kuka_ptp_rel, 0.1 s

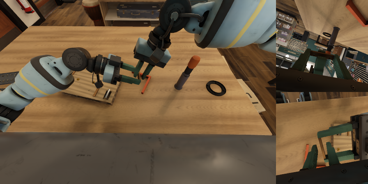R joints 128 27 -91 102 -67 71 -109, 453 -4 194, -16 39 -91, 0 92 40, 23. L joints 85 42 -58 117 103 -47 -26, 452 9 190, 0 -92 -39, 99 6 -14, 58. Torso joints 364. Base. Camera 197 1 489, 51 1 -86, 1 -100 0

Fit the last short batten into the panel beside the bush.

R: PTP_REL {A1 0.54, A2 0.47, A3 0.66, A4 -0.16, A5 0.75, A6 0.97, A7 -0.29}
L: GRIP(48.3)
